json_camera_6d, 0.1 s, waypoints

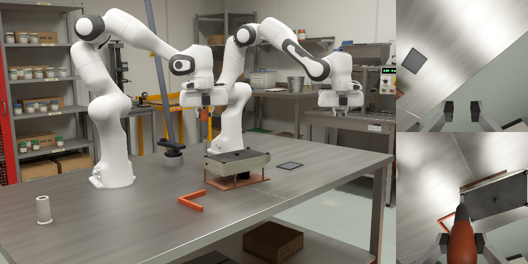R 26 -74 1630, 4 98 19, 98 -8 18, 34. L 666 -86 1832, 3 98 19, 100 -1 -8, 24. Camera 1297, -3 -98 -19
{"right": {"position": [0.026, -0.074, 1.630], "rotation": [-0.195, -0.183, 0.964, 0.980, -0.078, 0.184], "gripper": 0.034}, "left": {"position": [0.666, -0.086, 1.832], "rotation": [0.072, -0.190, 0.979, 0.997, -0.014, -0.076], "gripper": 0.024}}

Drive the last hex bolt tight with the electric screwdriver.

{"right": {"position": [0.025, -0.070, 1.631], "rotation": [-0.187, -0.184, 0.965, 0.982, -0.072, 0.176], "gripper": 0.000}, "left": {"position": [0.666, -0.086, 1.832], "rotation": [0.072, -0.190, 0.979, 0.997, -0.014, -0.076], "gripper": 0.024}}
